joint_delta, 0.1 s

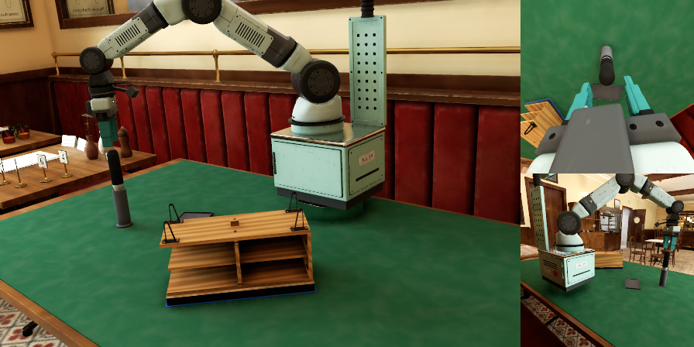R joints 37 46 -13 74 10 61 -7, 417 -445 260, 0 0 -100, -70 -71 0, 56. Camera 1178 846 573, -69 -66 -30, -67 74 -8

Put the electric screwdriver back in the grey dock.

done
